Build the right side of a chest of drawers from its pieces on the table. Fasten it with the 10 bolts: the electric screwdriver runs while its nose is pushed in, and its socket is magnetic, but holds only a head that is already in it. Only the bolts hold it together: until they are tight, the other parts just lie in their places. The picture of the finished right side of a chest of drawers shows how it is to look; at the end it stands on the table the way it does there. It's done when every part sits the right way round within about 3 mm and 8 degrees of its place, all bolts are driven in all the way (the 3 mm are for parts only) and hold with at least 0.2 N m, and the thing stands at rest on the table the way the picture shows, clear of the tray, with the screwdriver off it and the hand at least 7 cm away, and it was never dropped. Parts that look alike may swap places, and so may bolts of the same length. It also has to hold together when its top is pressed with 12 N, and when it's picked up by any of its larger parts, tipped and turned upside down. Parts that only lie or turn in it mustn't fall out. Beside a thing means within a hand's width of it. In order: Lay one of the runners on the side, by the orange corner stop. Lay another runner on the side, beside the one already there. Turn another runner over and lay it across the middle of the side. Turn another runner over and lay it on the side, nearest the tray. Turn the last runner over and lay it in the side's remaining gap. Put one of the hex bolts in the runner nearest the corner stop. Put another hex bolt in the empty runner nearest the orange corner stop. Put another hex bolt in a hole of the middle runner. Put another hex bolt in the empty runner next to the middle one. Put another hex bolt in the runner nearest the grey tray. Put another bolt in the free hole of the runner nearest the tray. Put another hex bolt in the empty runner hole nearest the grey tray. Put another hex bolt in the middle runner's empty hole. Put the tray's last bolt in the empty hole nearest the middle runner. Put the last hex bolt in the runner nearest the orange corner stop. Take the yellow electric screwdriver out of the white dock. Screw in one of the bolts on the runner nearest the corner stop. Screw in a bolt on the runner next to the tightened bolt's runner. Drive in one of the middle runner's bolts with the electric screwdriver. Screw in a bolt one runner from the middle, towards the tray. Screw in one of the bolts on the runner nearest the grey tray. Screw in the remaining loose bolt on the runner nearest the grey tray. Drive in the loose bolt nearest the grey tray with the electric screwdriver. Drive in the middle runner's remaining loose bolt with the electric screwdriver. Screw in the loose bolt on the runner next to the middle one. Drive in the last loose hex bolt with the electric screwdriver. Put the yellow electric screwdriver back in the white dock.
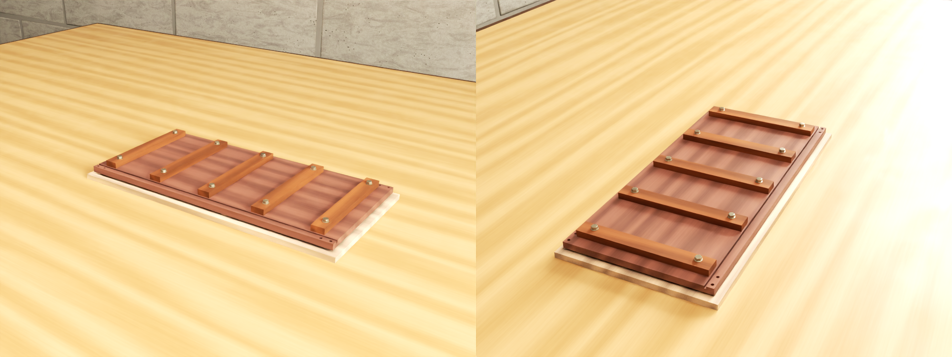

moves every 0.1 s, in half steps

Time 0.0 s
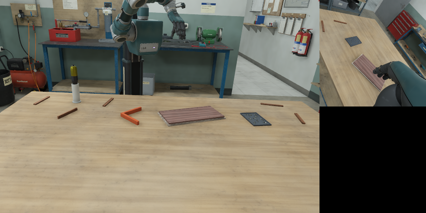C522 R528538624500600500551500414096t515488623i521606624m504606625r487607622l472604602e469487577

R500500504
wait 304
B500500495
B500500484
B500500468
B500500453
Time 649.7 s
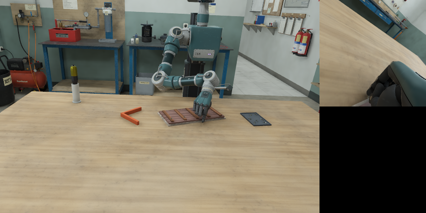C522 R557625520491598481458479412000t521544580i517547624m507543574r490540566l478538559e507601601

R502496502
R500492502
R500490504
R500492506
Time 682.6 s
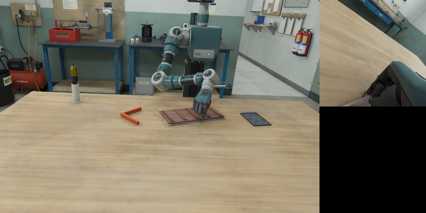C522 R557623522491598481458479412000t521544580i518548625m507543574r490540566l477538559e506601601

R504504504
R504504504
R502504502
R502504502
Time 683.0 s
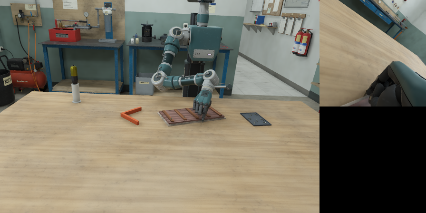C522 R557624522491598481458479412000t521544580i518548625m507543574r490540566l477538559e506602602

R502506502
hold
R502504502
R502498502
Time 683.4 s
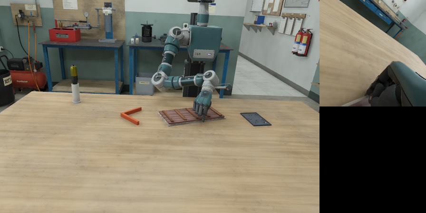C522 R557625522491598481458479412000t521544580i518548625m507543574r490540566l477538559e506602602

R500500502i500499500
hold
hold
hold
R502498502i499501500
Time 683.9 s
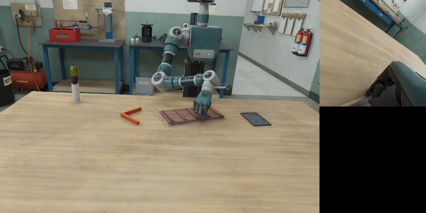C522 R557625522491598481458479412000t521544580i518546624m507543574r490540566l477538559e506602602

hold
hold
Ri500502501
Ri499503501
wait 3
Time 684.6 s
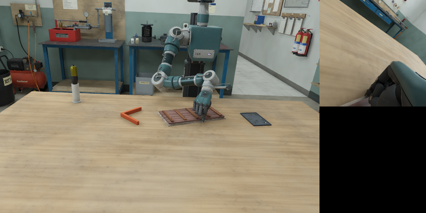C522 R557625522491598481458479412000t521544580i518546624m507543574r490540566l477538559e506602602

hold
hold
hold
hold
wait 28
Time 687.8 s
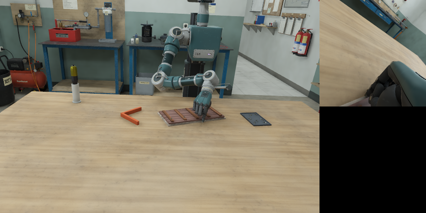C522 R557625522491598481458479412000t521544580i518546624m507543574r490540566l477538559e506602602

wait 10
R500500500
R498500498
R496500496
R496500494
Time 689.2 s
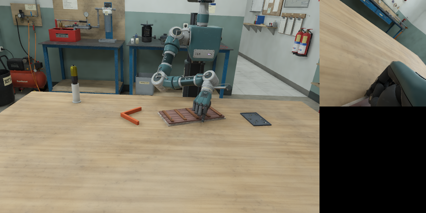C522 R557625522491598481458479412000t521544580i518545624m507543574r490540566l477538559e506602602

R497500492
R497500492
R497500490
R497500488
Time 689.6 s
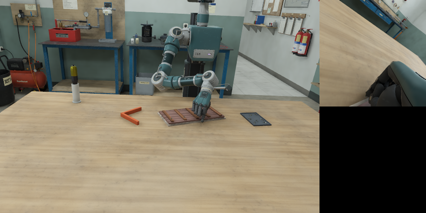C522 R556625520491598481458479411000t521544580i518545623m507543574r490540566l477538559e506601601

R495500486
R495500488i499504501
R495500488
R495498488
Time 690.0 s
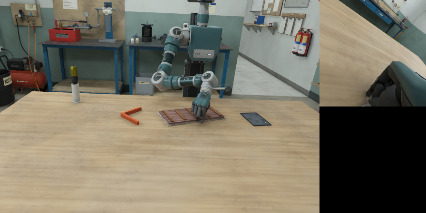C522 R555625517491598481458479412000t521544580i518544623m507543574r490540566l477538559e506601601

R497498488i499507502
R497498488
R497498490i500503501
R495500490
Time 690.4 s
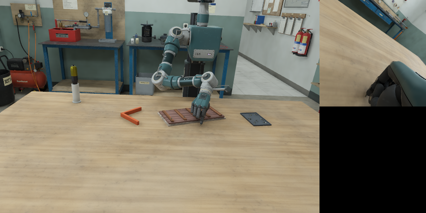C522 R554625514491598481458479411000t521544580i518546624m507543574r490540566l477538559e506600600

R495500488
R497498488i499502501
R497498492
R500498498i499503501
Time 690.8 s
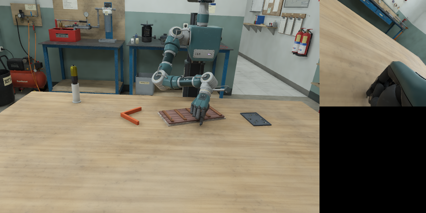C522 R553625512491598481458479411000t521544580i518546624m507543574r490540566l477538559e507599599

R500490502i499504501
R502478504
R493462511
R481452517i500499500
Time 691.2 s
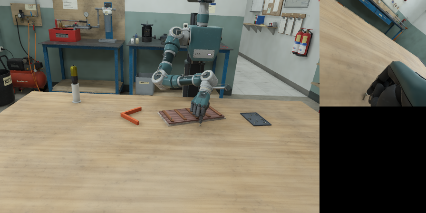C522 R552621513491598481458479412000t521544580i517549625m507543574r490540566l477538559e506598599

R475450520e470484498
R477456518
R485470511
hold
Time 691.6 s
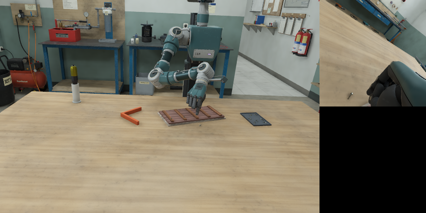C522 R547613516491598481458479412000t521544580i517548625m507543574r490540566l477538559e501596598

hold
hold
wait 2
Rt500501506i499507502
Rt498494526i498520504
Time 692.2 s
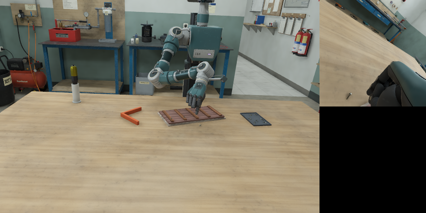C522 R547613516491598481458479412000t521544581i517549625m507543574r490540566l477538559e501596598

Rt496472542i498540503l501500500
Rt495449536i499548498
Rt496453519l501501500
Rt498469503i500520496
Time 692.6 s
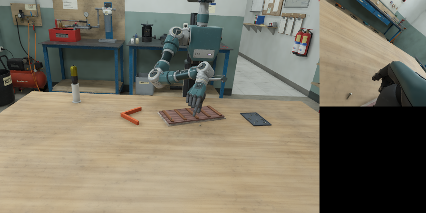C522 R547613516491598481458479412052t516502625i515594627m507543574r490540566l478539559e501596598

Rt499486498i500512497
hold
hold
hold
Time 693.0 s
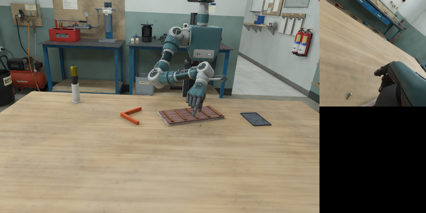C522 R547613516491598481458479412070t515488623i515603625m507543574r490540566l478539559e501596598

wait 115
R502488502500496500500t500505501i500495501
R502470500500490498500t500511501i500489501
R502460498500476496500t500513501i500488501
R504464496502462496500t500512499
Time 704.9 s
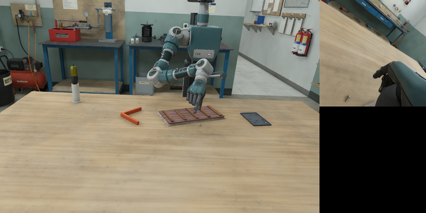C522 R548608515494598481465480409055t515498624i515593626m507543574r490540566l478539559e499594598

R504476494504450496500t500510493i500492491
R506488494504444494500t500512486i500490486
R506498494504442494500t501511484i501489483
R506506494506442494500t501510488i501491489
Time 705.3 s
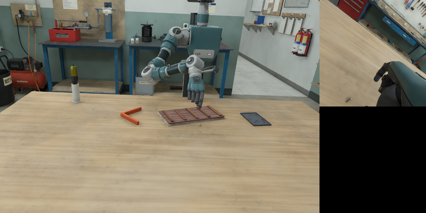C522 R549605514502598482495483402036t515511615i515581616m507543574r490540566l478539559e490591600

R505510492506444496500t501511494i501490495
R505514492506444496500t501510498i501490499
R506516494506442496500t501511500i501488500
R504518494508442495500t501508500i502488500
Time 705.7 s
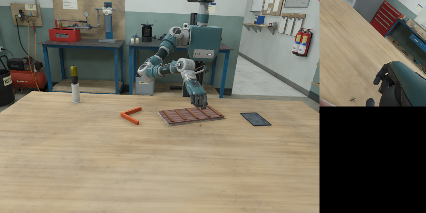C522 R550608512511599491538487408016t517525607i517568608m507543574r490540566l478539559e485588601

R504524494508442495500i501495500
R507526491508444497500t501504500i501495500
R509530491506444500500t500505500i500497500
R509532491506442500500t500501499i500497499
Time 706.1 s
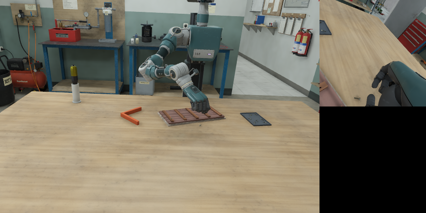C522 R551613511515599502570491429005t518532607i518560608m507543574r490540566l478539559e488584596

R508540493506444500500t501505496i502489495m500500498r500500498l501500498
R508542493506446502500t502513492i504483490m500500497r500500497
R508542495504456502500t502518490i504482488m500500497l501500497
R506540498504468502500t501513494i502492495m500500497r500500497l501500497
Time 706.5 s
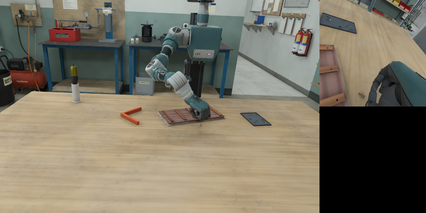C522 R552621510512599510589493456000t519538603i520550604m507543572r490540564l479539558e499581589

R502532500502482500500t499498503i499508504m499500502r500500502l500500502
Rr500500502l500500502
Rl500500503
R502498502m500500502r500500502
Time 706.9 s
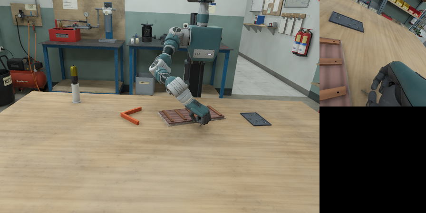C522 R552626509512598513594493466000t518537606i519557607m506543573r490540565l479539559e503580587

R502500502i499501501
hold
hold
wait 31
R502500504500502502500
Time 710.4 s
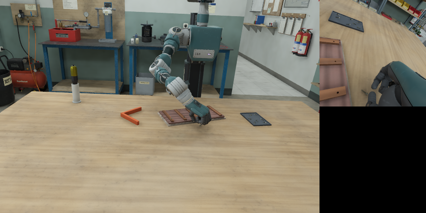C522 R552626509511598513594494466000t518536606i518558608m506543574r490540566l479539559e503580587

R502500506500504502500
R502502506500504500500
R500502506498504500500
R502500504500504500500
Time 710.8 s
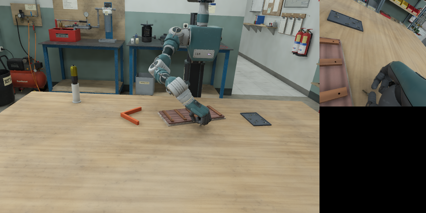C522 R553627510511599512593494463000t518536606i518558608m506543574r490540566l479539559e502582588

R502500504500504500500
R502502504500504500500
R500504506500504500500
R502502506500504500500
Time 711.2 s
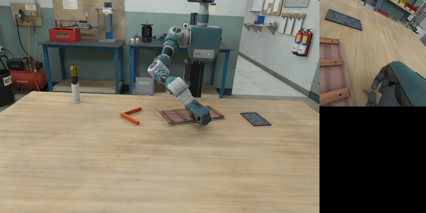C522 R553627510512599512592494461000t518536606i518558608m506543574r490540566l479539559e501583589

R502500506500504500500
R502500504498504502500
R502500504498504502500
R504500506500504500500
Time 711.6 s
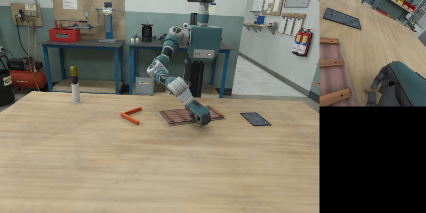C522 R553627510511599511591494458000t518536606i518558608m506543574r490540566l479539559e500584590

R502502506500506500500
R502502506
R502502504500504500500
R502502504500504500500
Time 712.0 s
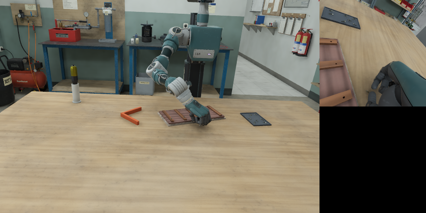C522 R553628511512599511589494455000t518536606i518558608m506543574r490540566l479539559e499585591

R502502504500504500500
R502504504
R502506504500502500500
R502508504
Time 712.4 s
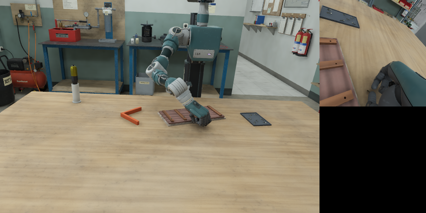C522 R553629511512599511588494454000t518536606i518558608m506543574r490540566l479539559e498586592

R502508502
R502508502
R502508502
R502498502
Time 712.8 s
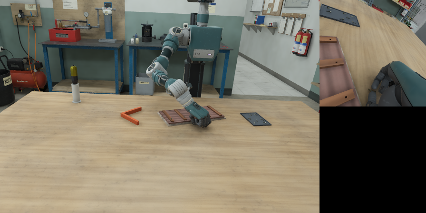C522 R553630511512599511588494453000t518536606i518558608m506543574r490540566l479539559e499586592

hold
R502498502t500499501
hold
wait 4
R502500504t499501500i500498499
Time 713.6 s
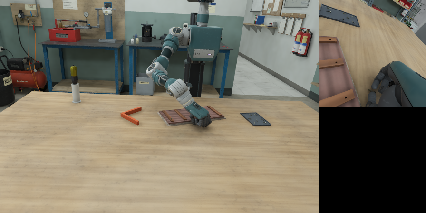C522 R553630511512599511588494453000t518536606i518558608m506543574r490540566l479539559e499586592

Rt500504500i501495499
Ri501495500
Rt500504500i500495500
R502500502t500503500i500497500
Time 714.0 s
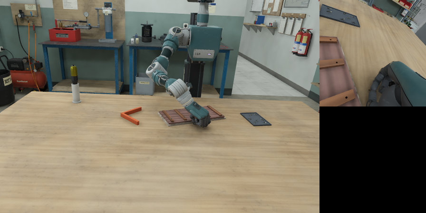C522 R553630512512599511588494453000t518540606i519553608m506543574r490540566l479539559e499586592

Rt500499500i500499499
Rt500500499i500498498m500501498r500500498l500500498
Rt500501499i500497498m500500497r500500497
Rm500500497l500500497
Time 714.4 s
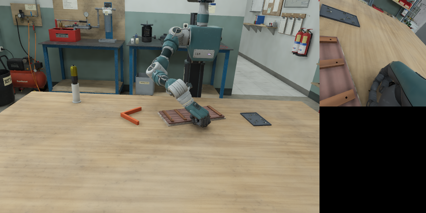C522 R553630512512599511588494453000t518539606i519553607m506544572r490540564l479539558e499586592

Rm500500497r500500497
Rl500501498
Rm500500498r500501498
Ri500498499
Rm500500499
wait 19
Rt500502499
Ri500498500
hold
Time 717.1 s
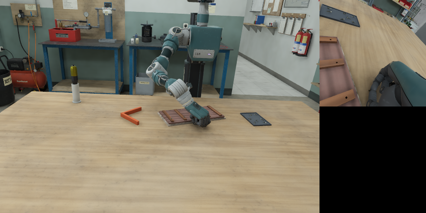C522 R553630512512599511588494453000t518539606i519552608m506544568r490541561l478540555e499586592

hold
hold
hold
hold
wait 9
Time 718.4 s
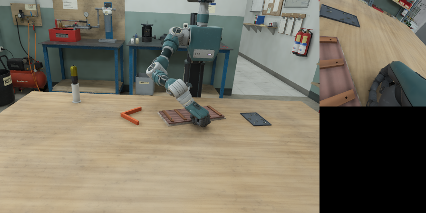C522 R553630512512599511588494453000t517539606i519552608m506544568r490541561l478540555e499586592

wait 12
Rt500501499
R500496502
R500484504496500502500t500501500i500499500m500500501r500500501
R500464506492498505500l501499501
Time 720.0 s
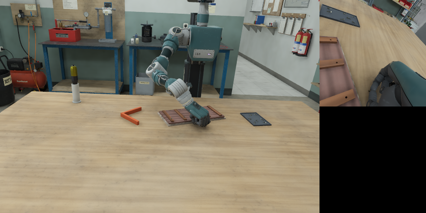C522 R553629512512599511588495453000t517539606i519552608m506544568r490541561l478540555e498586592

R501446512481496511500m500500502
R501436518467492518500i500499499r500500501
R500442526457490523500l500500501
R500454528452490525500m500500501
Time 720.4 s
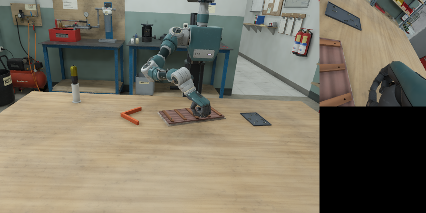C522 R553620513503600495590495458000t517539606i519552608m506543570r490541562l479539556e490585596

R500468530450490525500r500500501
R500476530449488523500m500500501
R498484530449488523500
R498488528447490522500
